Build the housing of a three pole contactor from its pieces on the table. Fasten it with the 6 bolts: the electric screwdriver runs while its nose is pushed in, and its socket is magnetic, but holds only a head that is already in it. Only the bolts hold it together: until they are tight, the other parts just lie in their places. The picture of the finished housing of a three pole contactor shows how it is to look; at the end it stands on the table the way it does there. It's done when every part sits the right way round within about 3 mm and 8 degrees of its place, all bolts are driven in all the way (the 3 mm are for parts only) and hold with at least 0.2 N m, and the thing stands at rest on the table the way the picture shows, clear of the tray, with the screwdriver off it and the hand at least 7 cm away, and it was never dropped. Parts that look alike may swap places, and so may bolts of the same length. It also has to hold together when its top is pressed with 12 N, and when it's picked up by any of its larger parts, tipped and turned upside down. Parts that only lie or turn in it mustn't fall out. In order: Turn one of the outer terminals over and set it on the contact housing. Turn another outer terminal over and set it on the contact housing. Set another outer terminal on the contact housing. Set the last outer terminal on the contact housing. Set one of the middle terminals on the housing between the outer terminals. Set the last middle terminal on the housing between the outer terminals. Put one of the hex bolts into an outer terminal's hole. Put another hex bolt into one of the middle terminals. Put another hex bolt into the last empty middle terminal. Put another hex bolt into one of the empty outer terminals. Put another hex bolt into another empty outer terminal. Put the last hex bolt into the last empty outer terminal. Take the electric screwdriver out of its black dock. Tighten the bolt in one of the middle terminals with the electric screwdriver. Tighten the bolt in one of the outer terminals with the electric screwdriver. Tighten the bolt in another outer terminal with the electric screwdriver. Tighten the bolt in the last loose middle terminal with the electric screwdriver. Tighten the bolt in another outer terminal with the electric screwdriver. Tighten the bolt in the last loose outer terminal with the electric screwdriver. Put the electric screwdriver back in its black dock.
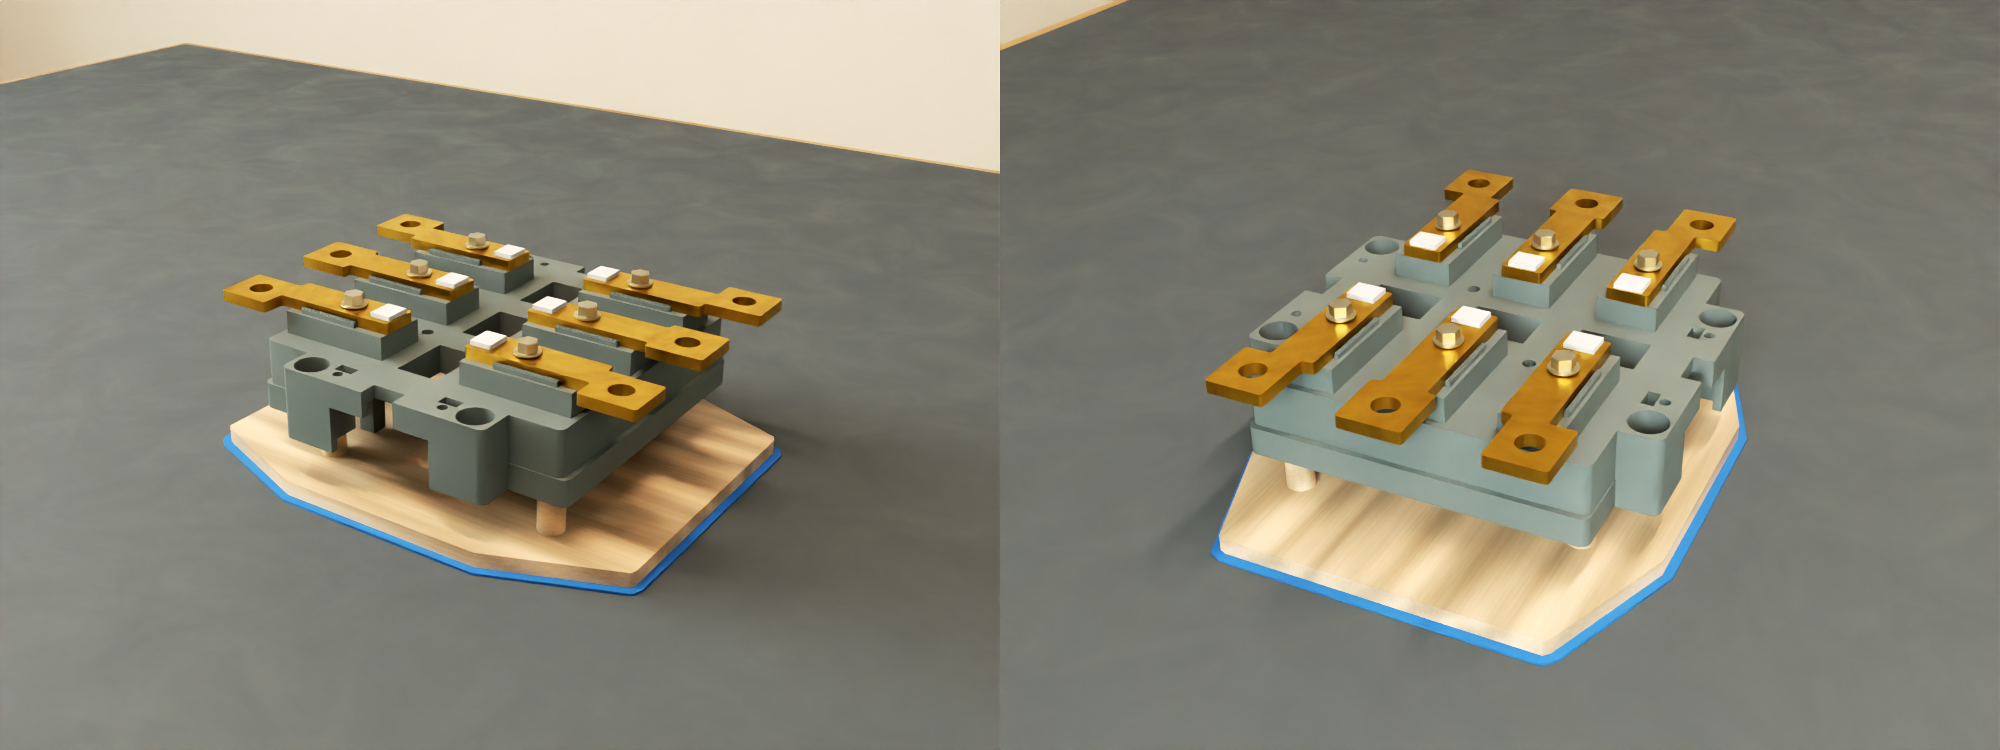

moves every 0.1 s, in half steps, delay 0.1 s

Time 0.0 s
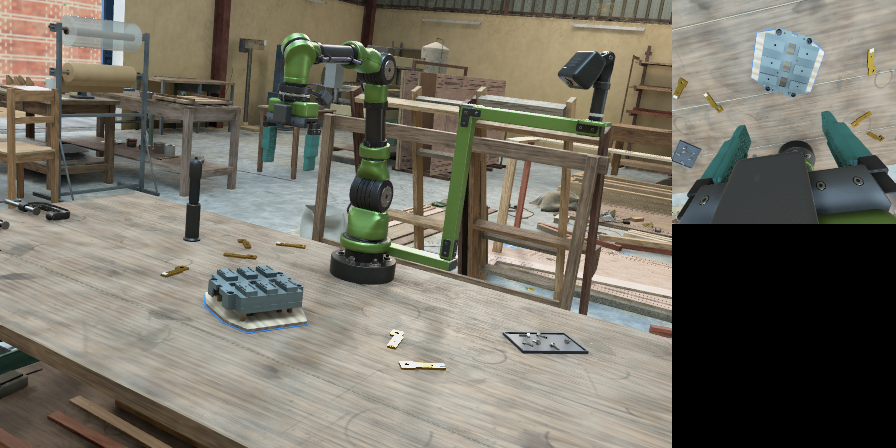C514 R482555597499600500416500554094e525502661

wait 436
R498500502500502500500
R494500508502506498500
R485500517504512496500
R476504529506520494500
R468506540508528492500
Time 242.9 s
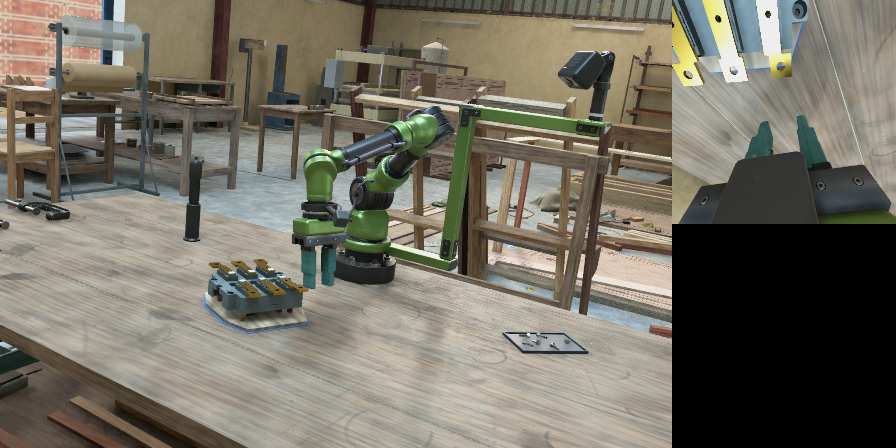C514 R507607562510599487577500563032e555527619

R605496478485484485500e477456547
R605498488485484485500e479462543
R606498496485484485497e476466541
R606498500487486483507e472472534
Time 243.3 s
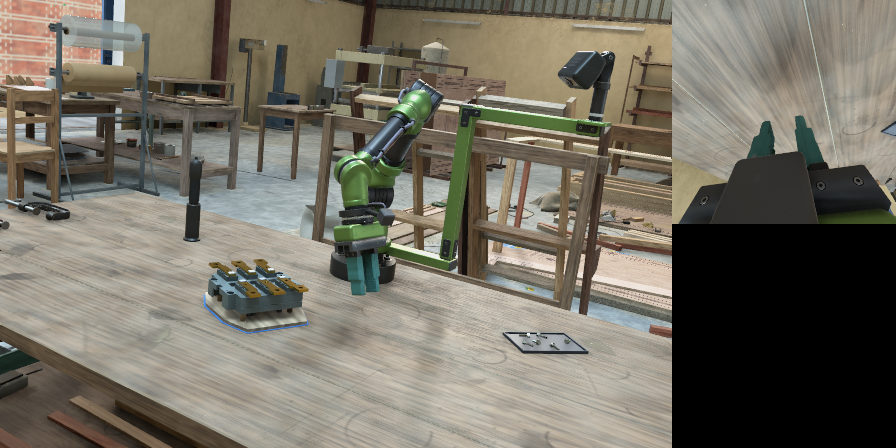C514 R530607557522595478569501572030e550516630

R606496502487486483500e470478526
R606496502487484483500e473484520
R606496504487484483500e473490512
R608502510489484483500e480494505
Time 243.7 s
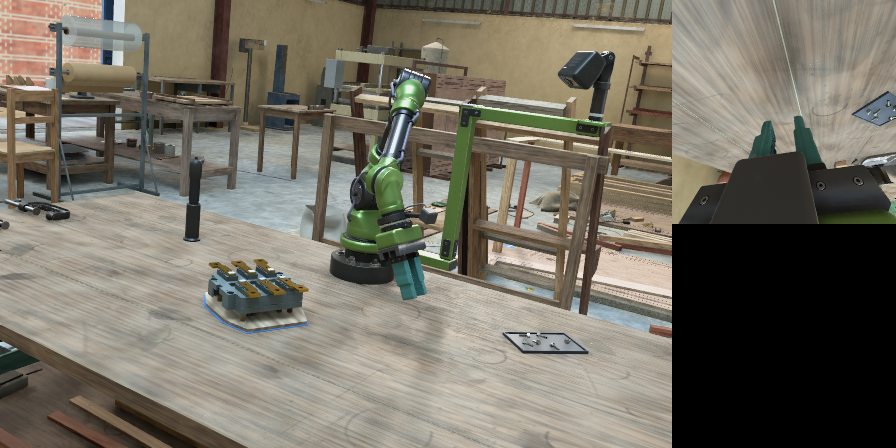C514 R553606557537589472560501580027e544511636

R609508516489484481497
R609512522489484481507
R607518528489484481505
R602522534489484481500
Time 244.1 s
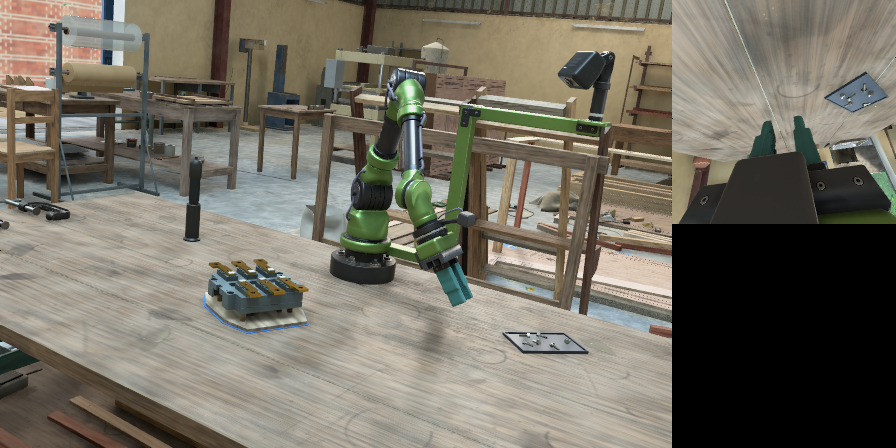C514 R580608561553579470549501587024e543511636

R598524538491486481500
R596524540491486479500
R592526539491486479506
R578532537493486484500
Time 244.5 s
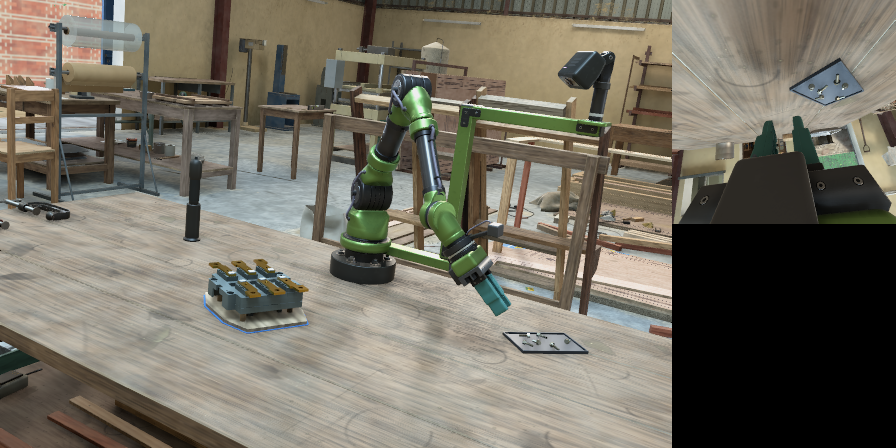C514 R602613570567568471539501592024e546514631

R560536530495490488500
R533532516496494492500e506524468
R510526505
R500514500
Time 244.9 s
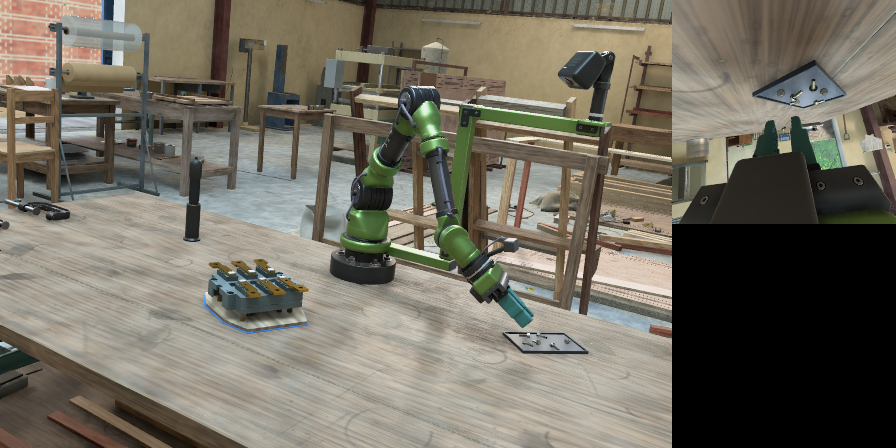C514 R613620575574562474533501594020e548519624

hold
hold
hold
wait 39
R504508498
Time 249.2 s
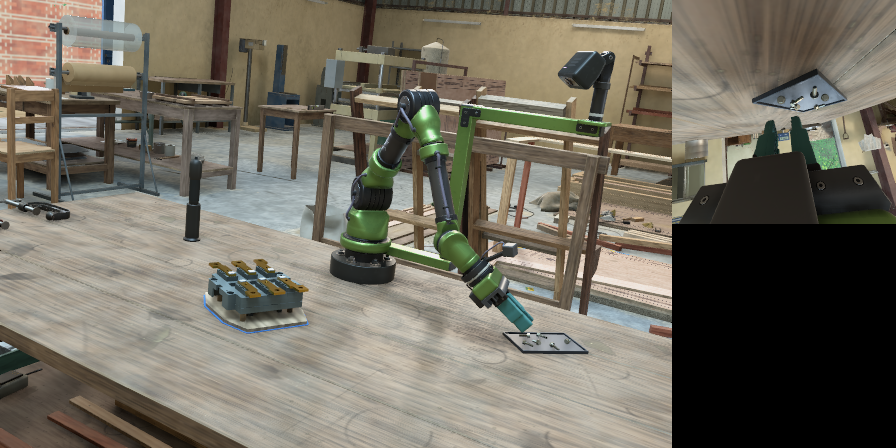C514 R613621575574562474533501594020e548520624

R508520498
R510528499
R510528499500498500500
R506524500
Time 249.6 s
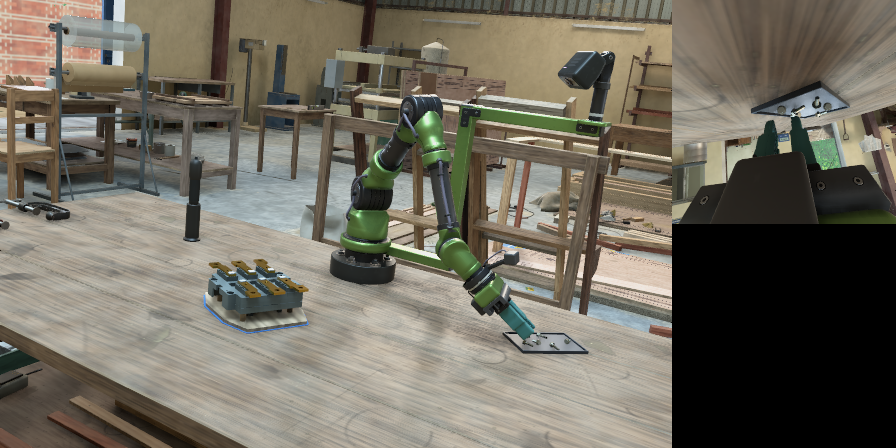C514 R615626575574562474533501595020e550522621

R502520502
hold
R500504500
hold
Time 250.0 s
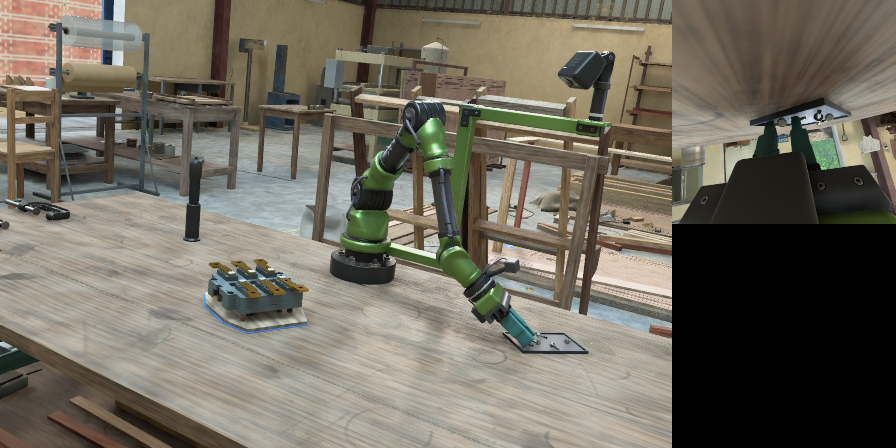C514 R615629575574562474532501595020e551525619

hold
R500500500
hold
hold
hold
R500500500500500500480
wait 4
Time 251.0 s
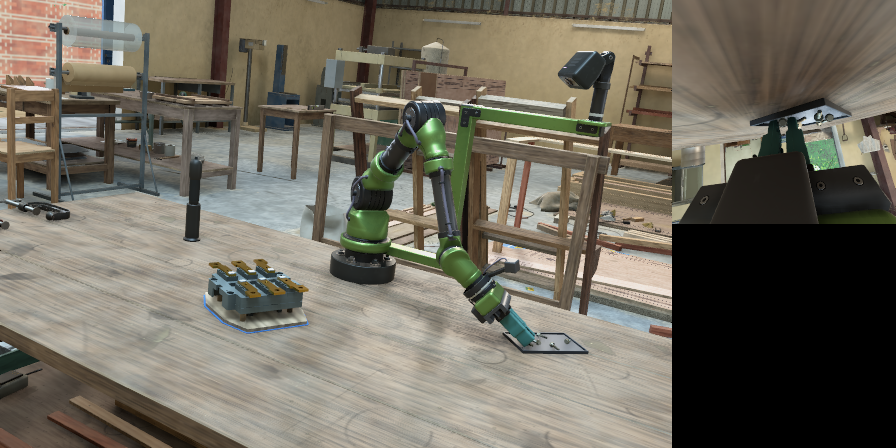C514 R615629575574562474532501595011e551525619

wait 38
R500496500
R500486500
R494474500
R476460501504496506500
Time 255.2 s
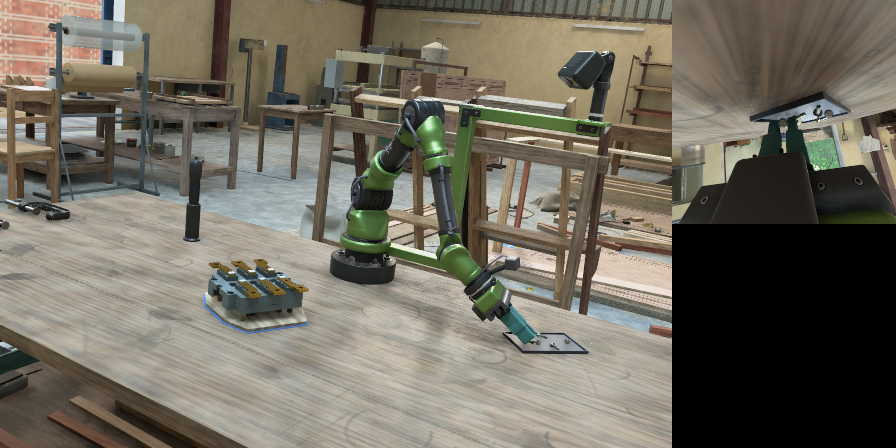C514 R615626575574562474532501595011e550523621

R454452501505490512500
R426462502507486520500
R406474505506482526500
R396478504506480528500
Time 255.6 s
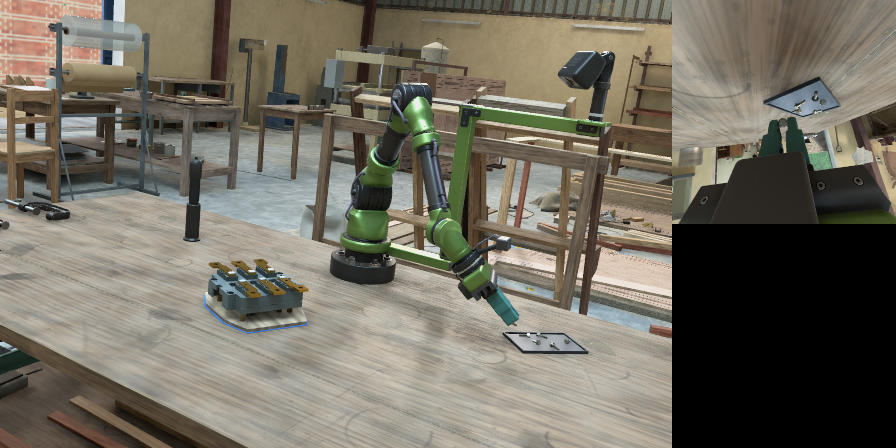C514 R602619575568571482524501597011e544517627

R392480504508480531500
R390482504506480530500
R390480504504480530500
R392480504504480530500
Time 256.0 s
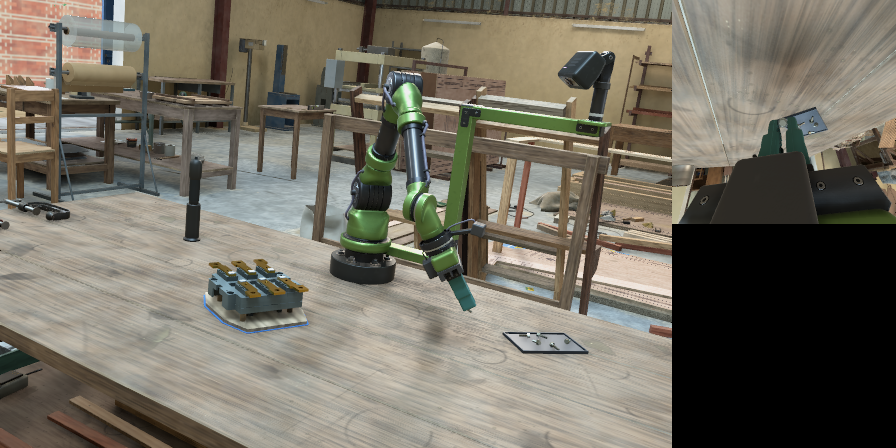C514 R579614576553585494510501600011e540511634

R394478502504480530500
R392478502502480530500
R388478502500480530500
R388478502498480530500
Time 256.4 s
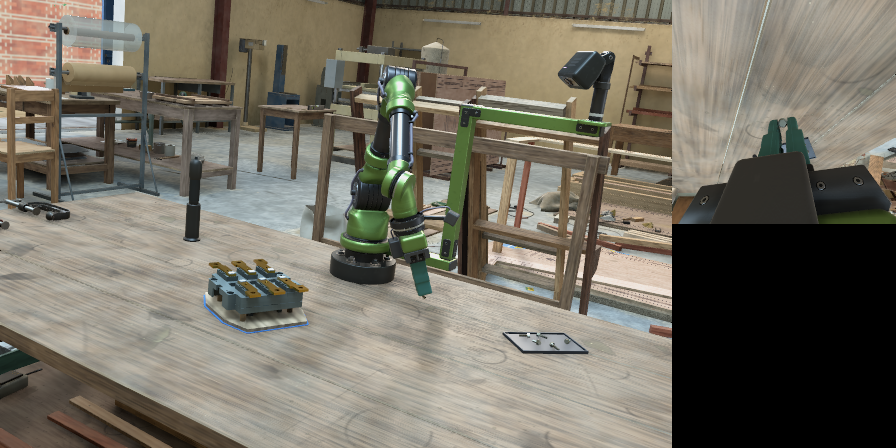C514 R555609576532595502495500600011e537509638

R388480504498480530500
R390482504496478530500
R390486502496478530500
R388488498494480530500
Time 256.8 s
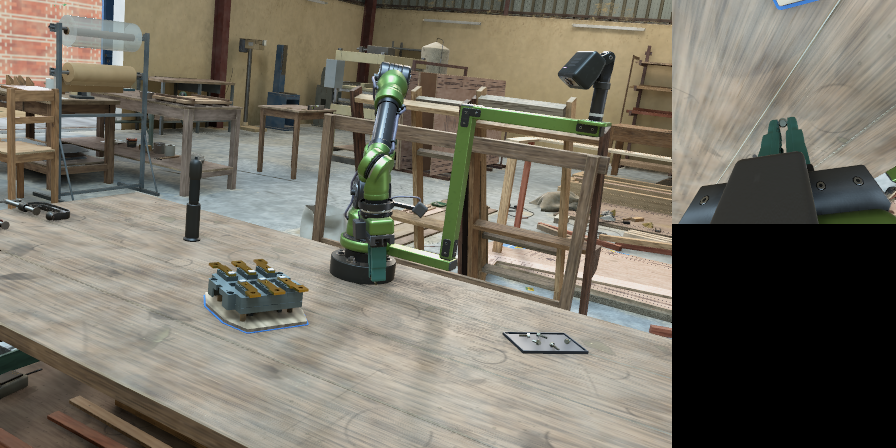C514 R530605577510599502480500598011e535507641

R388490498492480530500
R390492498492480530500
R392496498492480530500
R392498498490480529500
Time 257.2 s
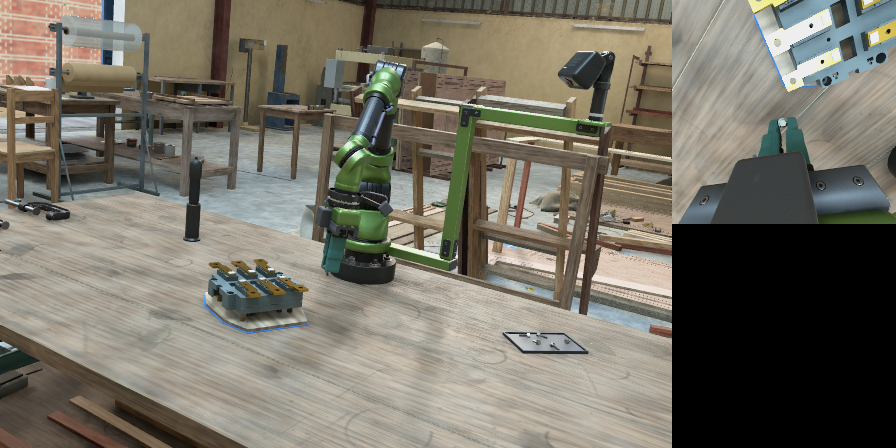C514 R506602576488599497465499594011e532507642

R392498500488480527500
R390498500486480527500
R394502498487480525500
R408514497489484521500
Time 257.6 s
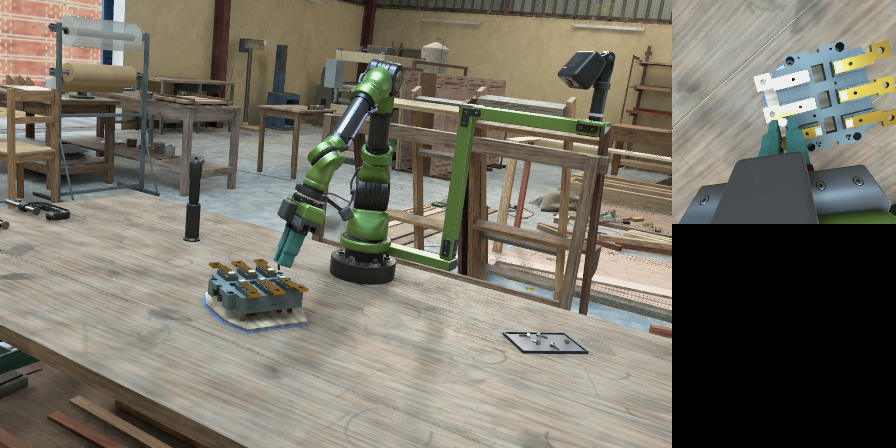C514 R481602576469594485451498587011e529506643

R430526496491488518500
R462530496493494510500
R488528497
hold
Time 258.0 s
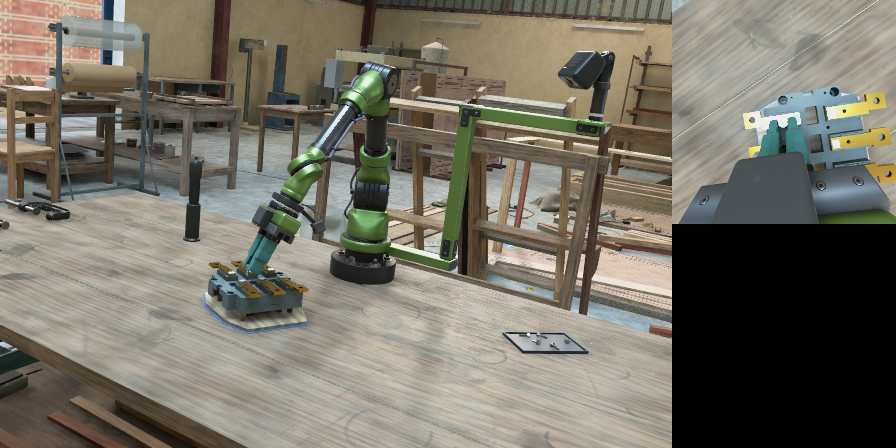C514 R469607575461589477445498584011e526508639

R502504500500500500500
hold
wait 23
R500502500
R500506500
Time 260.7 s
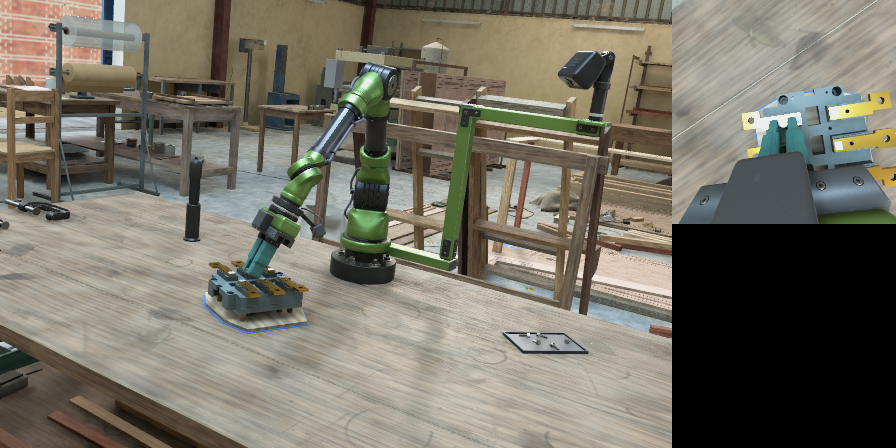C514 R469609575461589477445498584011e526509638

R500508500
R500508502
R500508502
R500506500
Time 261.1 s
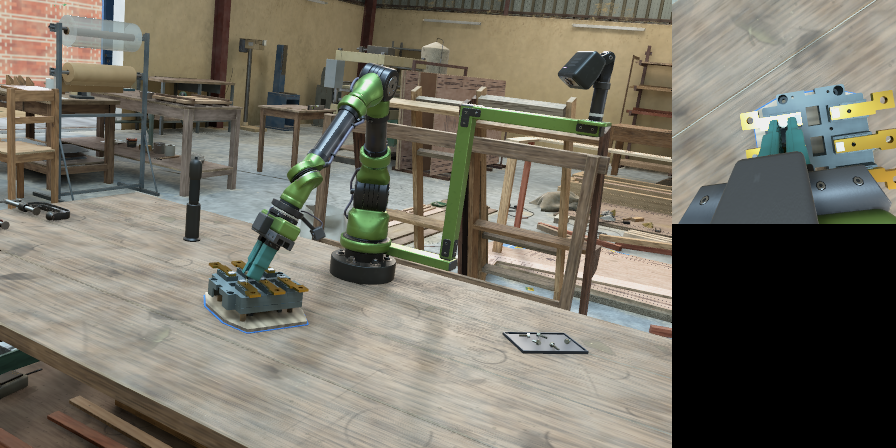C514 R469611575461589477445498584011e526509637

R500504500
R500504500
hold
R500502500
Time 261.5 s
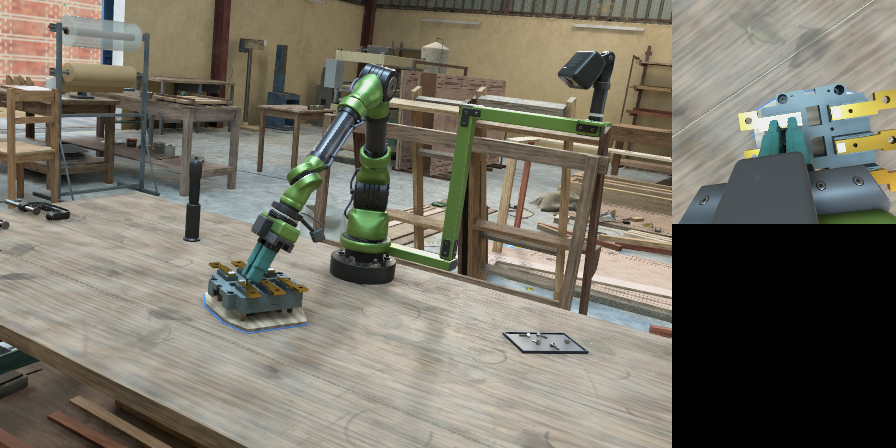C514 R469611575461589477445498584011e526510637

R500504500
hold
R500504500
R500508500
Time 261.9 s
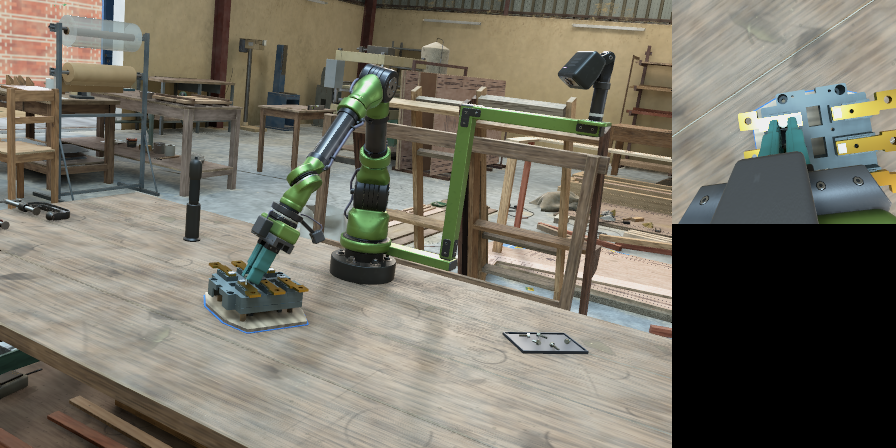C514 R469612575461589477445498584011e526510636

R500510498
hold
hold
hold
hold
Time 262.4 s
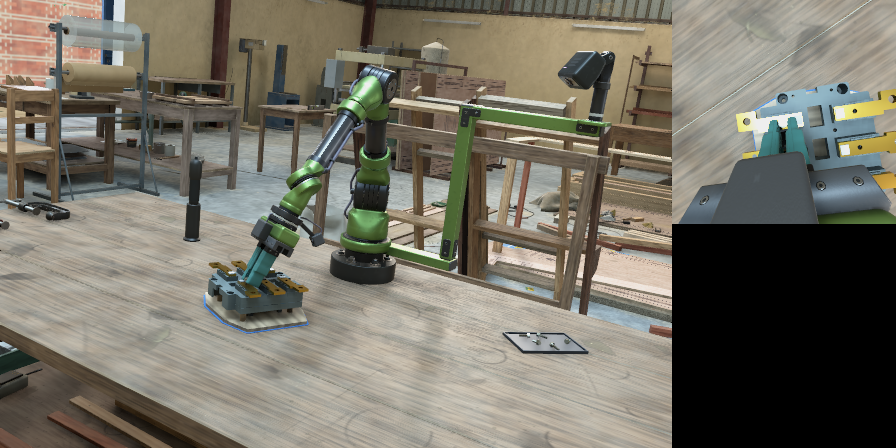C514 R469613575461589477445498584011e526510635

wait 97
R500500500500500500515
R500500500500500500507
hold
hold
R500496502
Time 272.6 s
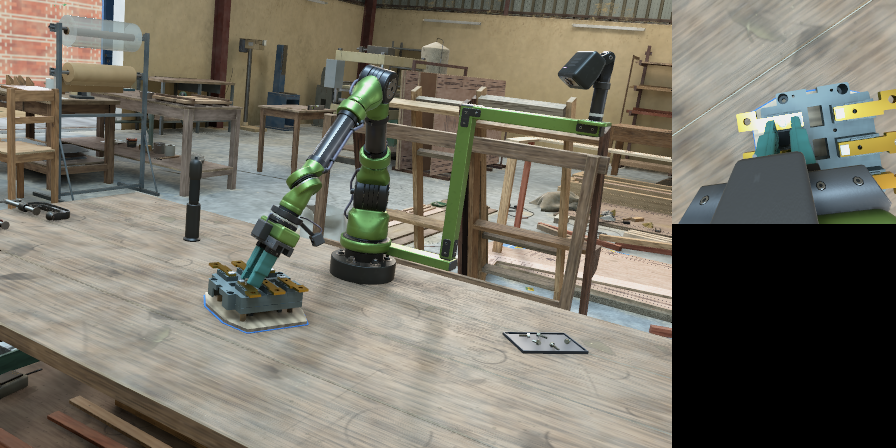C514 R469613575461589477445498584025e526510635

R500484502
R510474503502500498500
R534470502504498492500
R562474502507496488500
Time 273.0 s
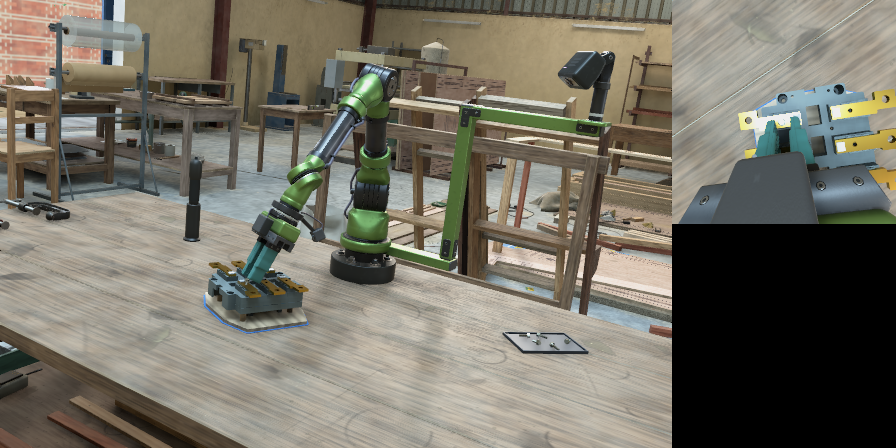C514 R470610575462589477445498584018e526509638

R588490501511496485500
R604506500513496481500
R608512500515496479500
R610512502515494479500e520502495
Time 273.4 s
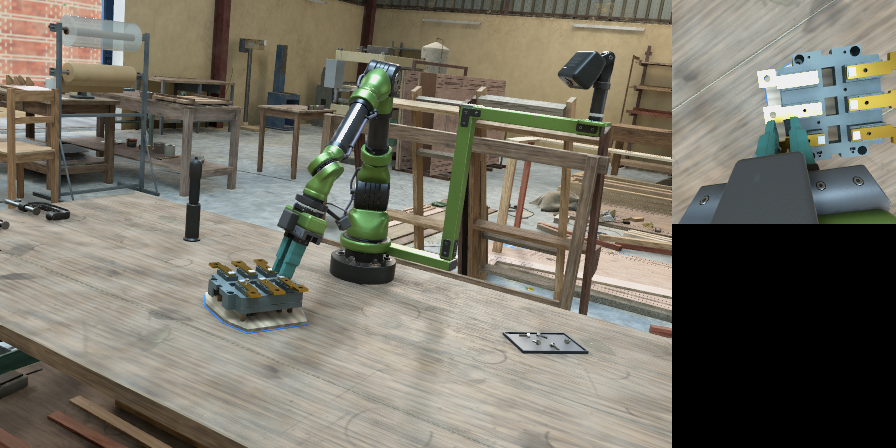C514 R491608576475595484442498581018e530507642

R610512502515494479500
R610510502515496479500
R608510504515496479500
R604510506515494479500
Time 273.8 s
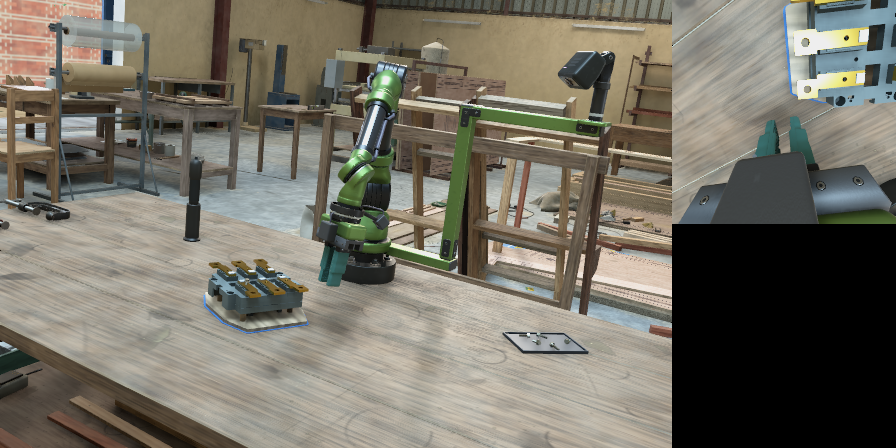C514 R512610576488599494439498579018e533507641

R604510506515494479500
R606510504515494479500
R608508504515494479500
R608508506515494481504
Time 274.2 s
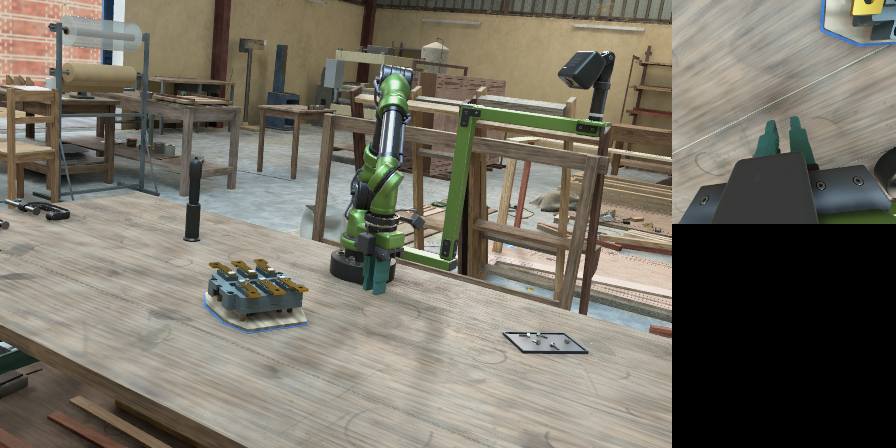C514 R535612577504600505435499576018e536509637

R606508506515496481500
R606508506517496481500
R604508504517494481500
R604508504515494481504
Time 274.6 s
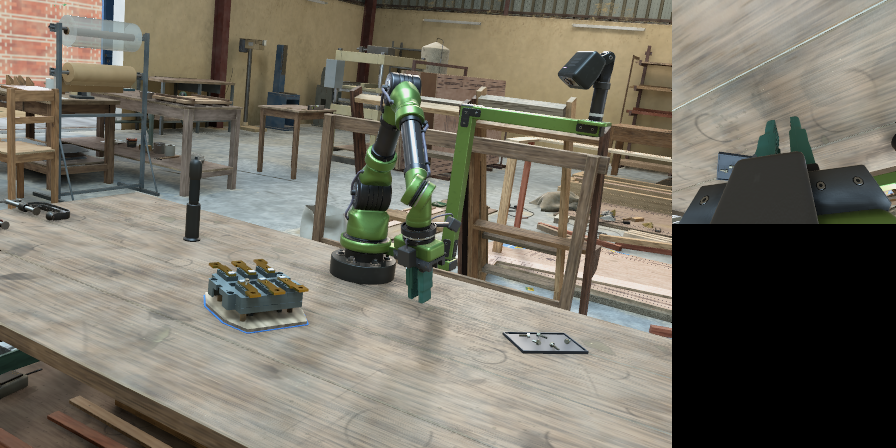C514 R559614579518597518432499574018e540513631

R606506504515494481497
R608504504517494481500
R608504506517496481500
R606504506517496481508
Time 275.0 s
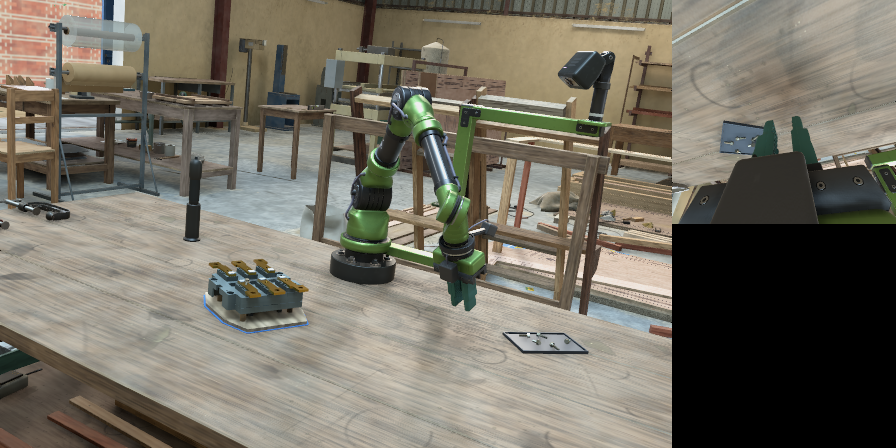C514 R583615580529590531428499570022e545520623

R606506504517494481500
R606506502517494483500
R604504504517496483500
R604504504519496481500
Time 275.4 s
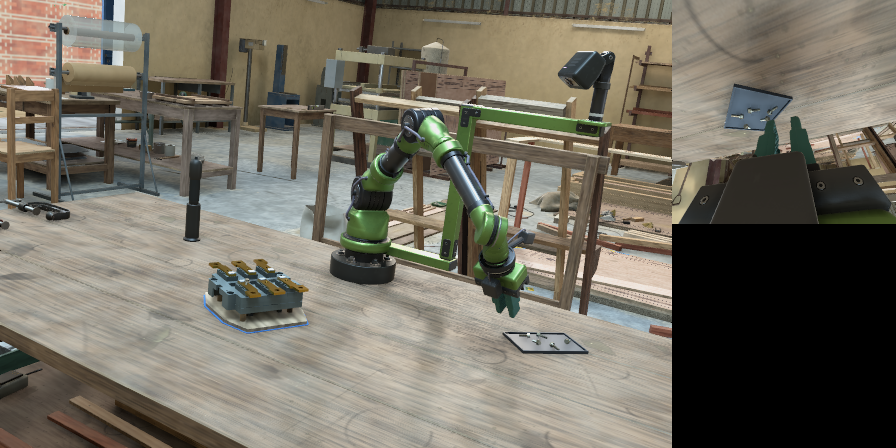C514 R606616581539581544426500567019e552530614

R604506504519494481500
R598510504517494485500e534582468
R588514503515496487500
R568520500511498489500e525580479
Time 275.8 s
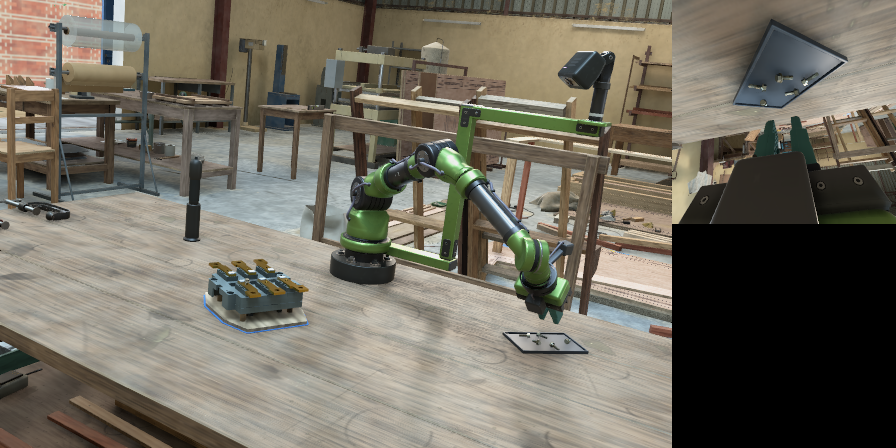C514 R631618582547566558422500563020e562552605

R538526500
R512524499502502498500
R502512498
hold
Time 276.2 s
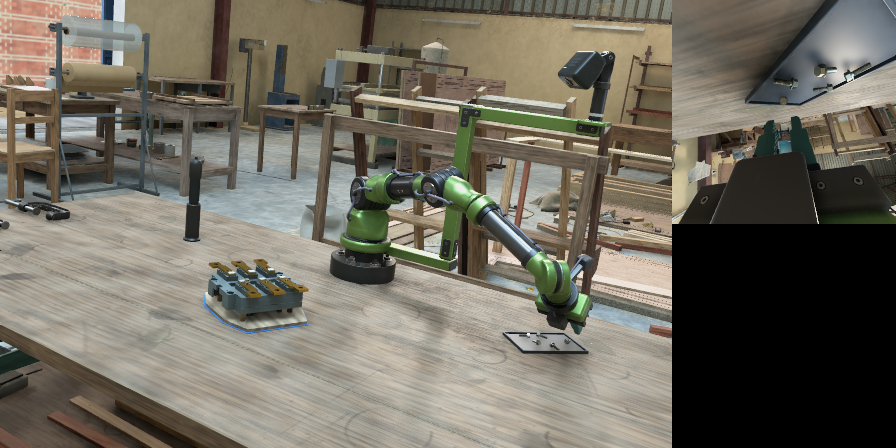C514 R639623582549562561422500563020e565560603

hold
hold
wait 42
R500502502
R502510508500498500500
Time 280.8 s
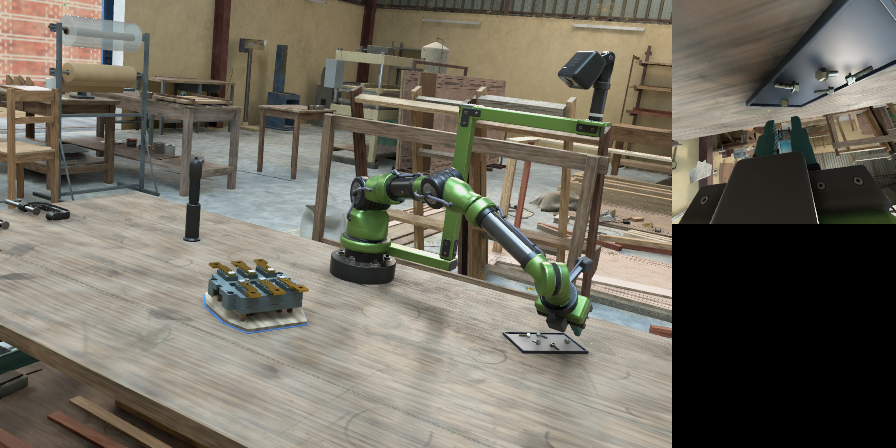C514 R638623582549562561422500563020e564560603

R501516512e494504496
R501522512
R502526508
R502522504500498498500
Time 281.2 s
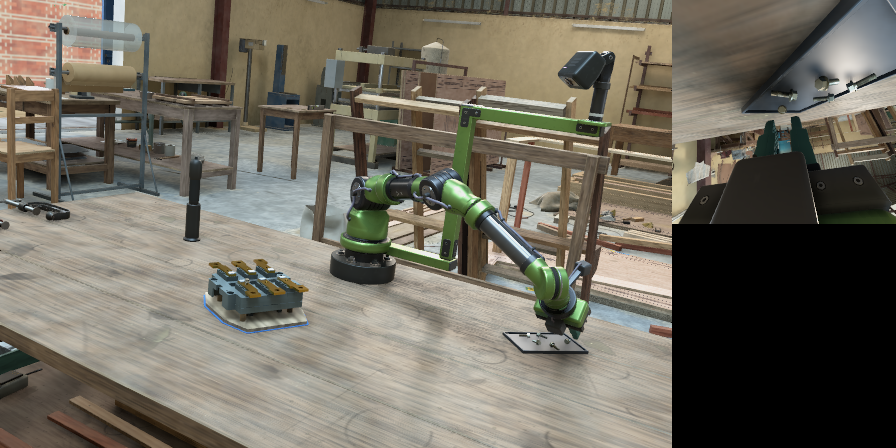C514 R639626584549562561422500562020e564560603

R502514502
R500506500
hold
hold
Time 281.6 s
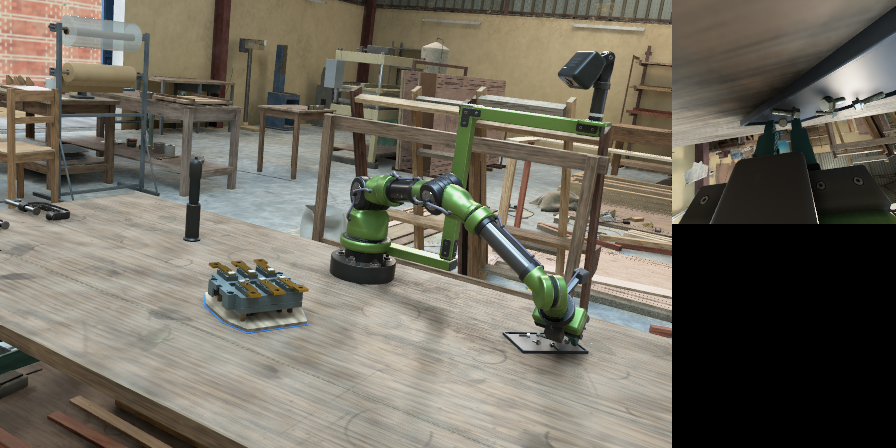C514 R639629585549562562421501561020e564563603

hold
hold
hold
hold
R500500500500500500480
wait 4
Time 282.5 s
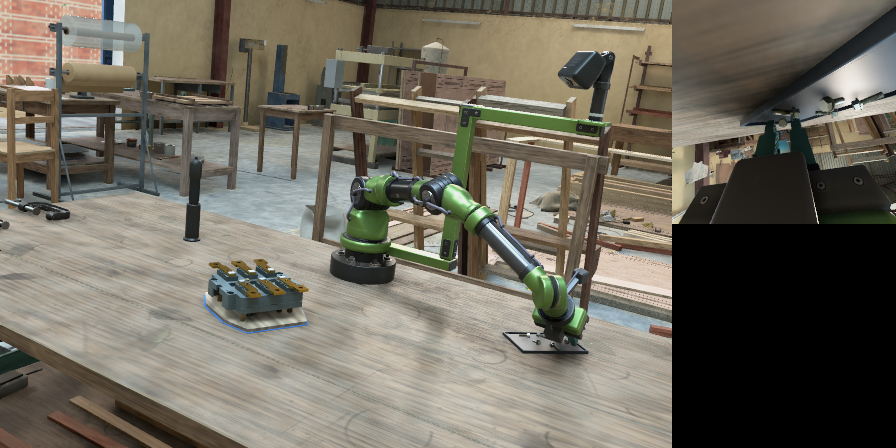C514 R639629585549562562421501561011e564563603

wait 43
R500498500
R500486500
R494470500498500502500
R478454491494502504500
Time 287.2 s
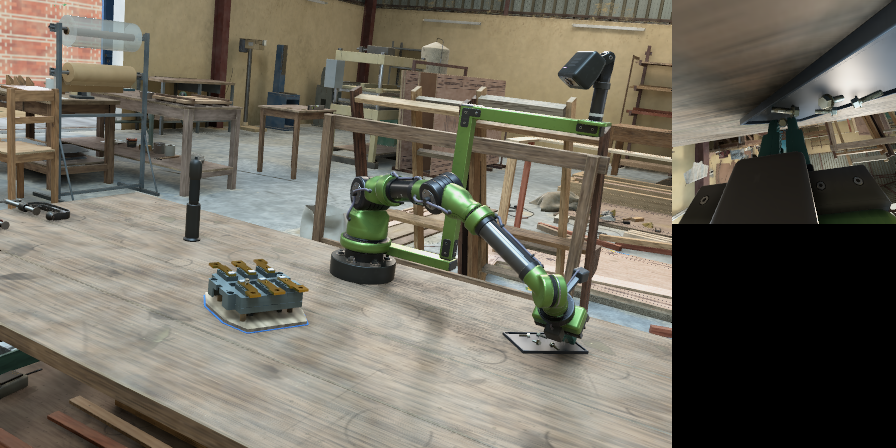C514 R639627585549562562421501562011e563560603

R457446479492504508500e466442504
R434452466487504511500
R416462457483504515500
R409466453481506517500
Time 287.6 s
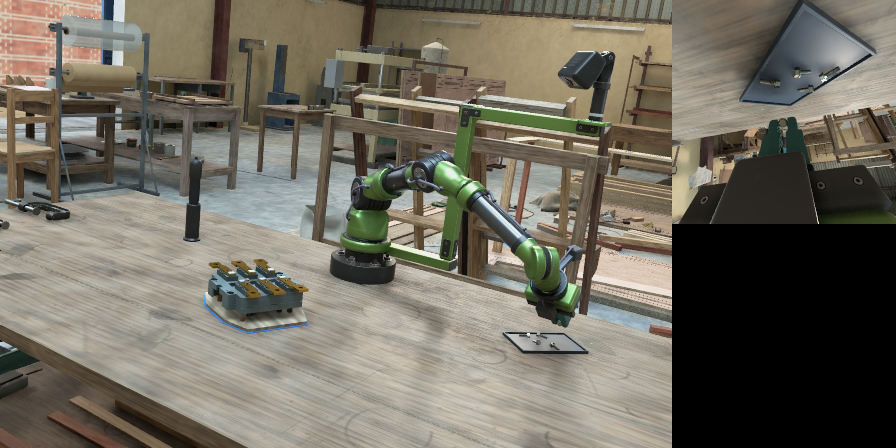C514 R627617579546570555423501564011e555546605

R407466453481506517500
R407466453483506517500
R404466454483506517500
R402470460481506517500
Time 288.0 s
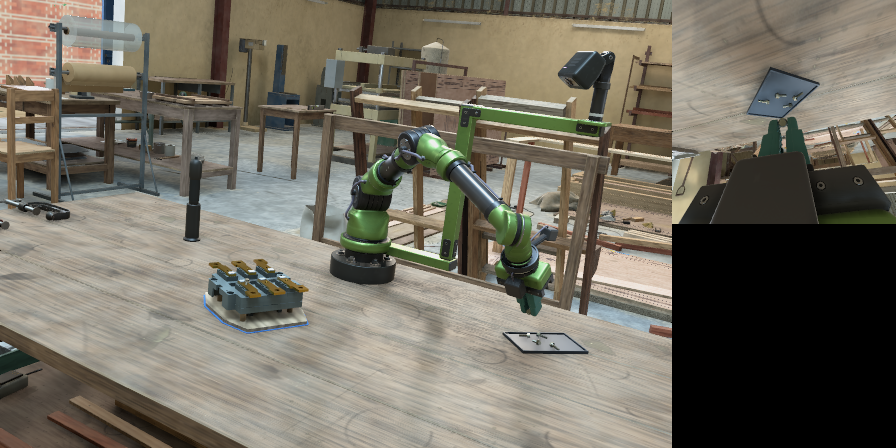C514 R607609569539582542426501568011e547535609

R398476466481506519500
R396482470483506519500
R393486476483506519500
R391490482483506519500
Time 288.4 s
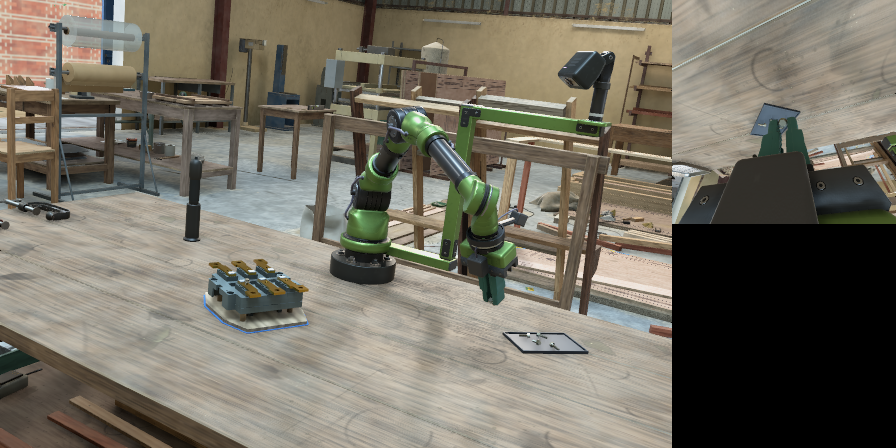C514 R587605562530591529429501571011e542528613

R389494486483506519500
R390498492483506519500
R390498496483506519500
R390498500485506519500
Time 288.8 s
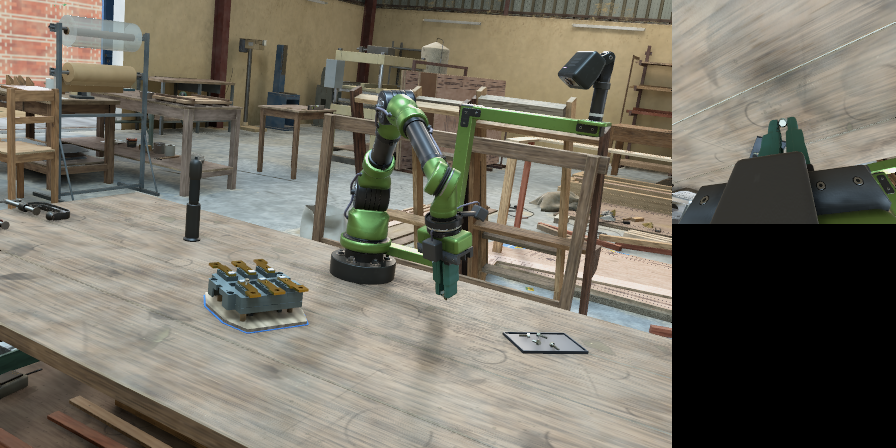C514 R562603559518597515433501574011e535520621

R390500502485506519500
R390502504485506521500
R391502508485506521500
R393502514485506519500
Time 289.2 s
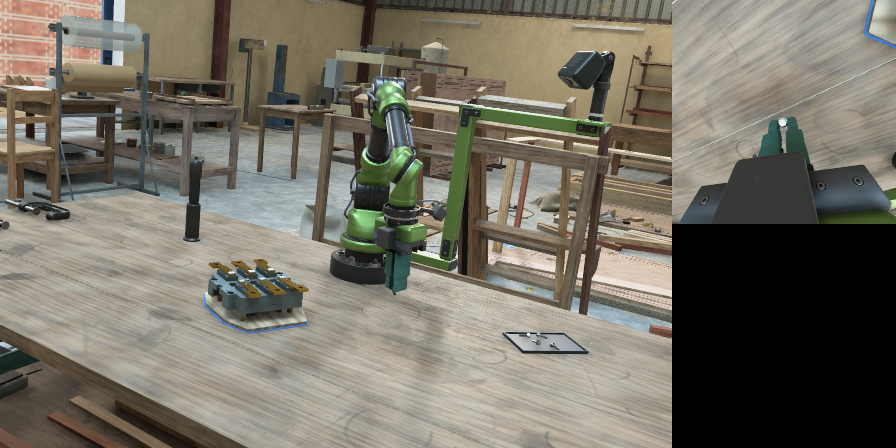C514 R538603559504600503436501577011e531514628

R395502520485506519500
R396500530485506521500
R400498538485506521500
R401498546485508521500
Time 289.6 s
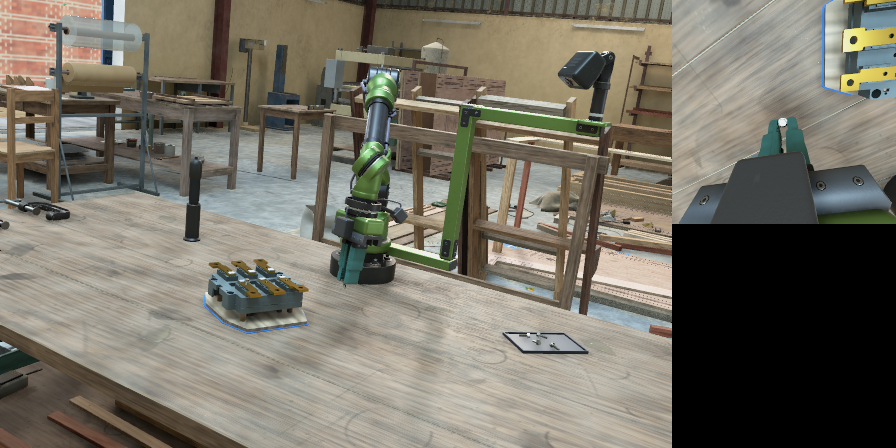C514 R512603565487599489440501580011e528508639

R401498550487508521500
R401496550487506521500
R407496549487506519500
R421508544489506517500
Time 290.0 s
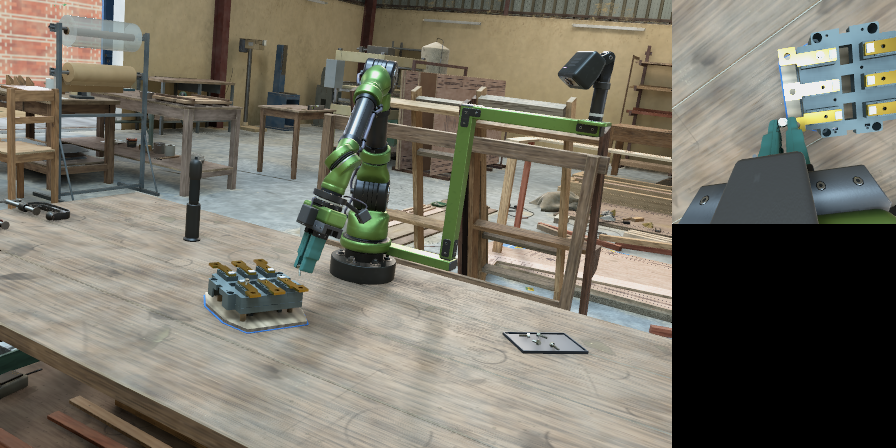C514 R490603575471593480444501583011e527505649

R440522535493504514500
R465530520496502508500
R486528507
R498516502
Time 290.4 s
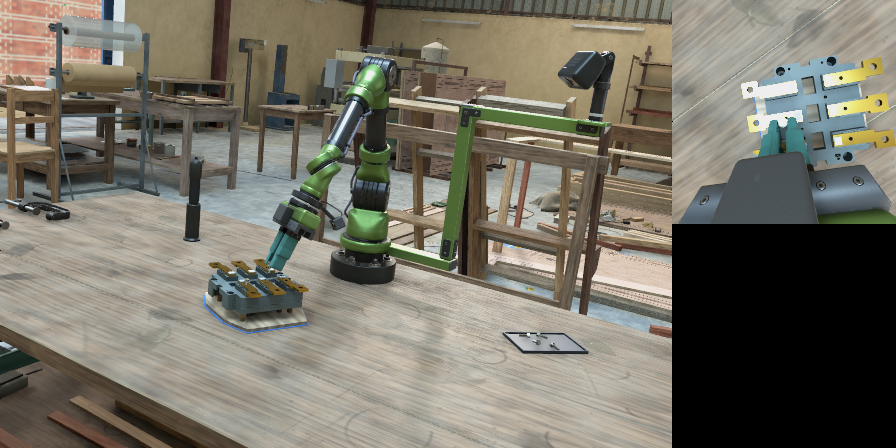C514 R479608582463590476446501584011e526505648

hold
hold
hold
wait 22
R500504500
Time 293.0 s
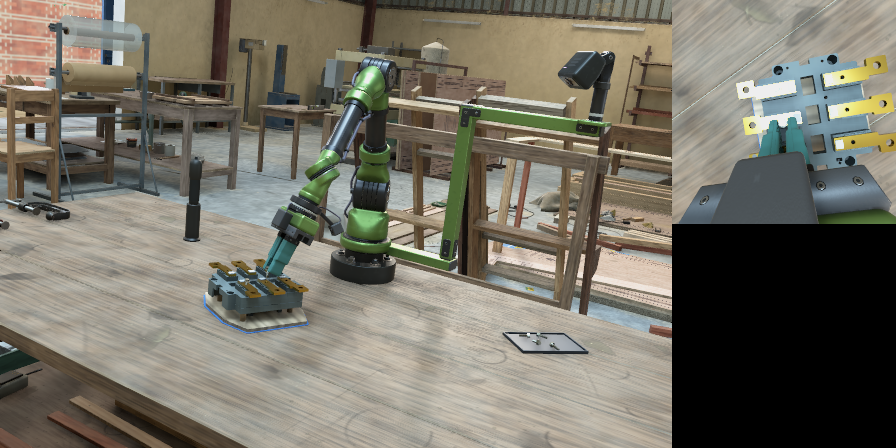C514 R479609582463590476446501584011e526505647

R500506500
R500508500
R500508500
R500506500
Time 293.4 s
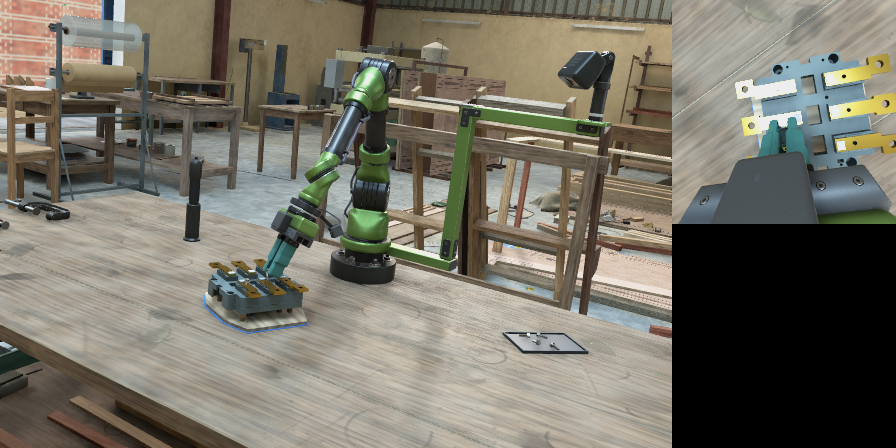C514 R479610582463590476446501584011e525506646

R500506500
hold
R500504500
hold
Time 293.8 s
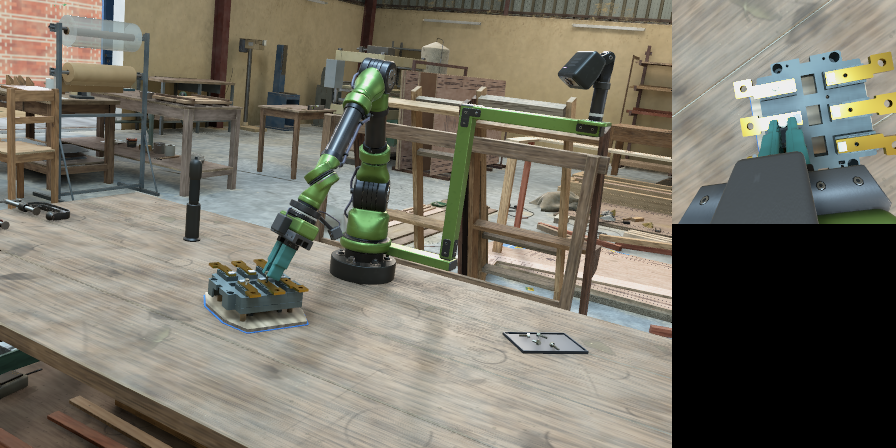C514 R479611581463590476446501584011e525506645

hold
R500504500
hold
R500506500
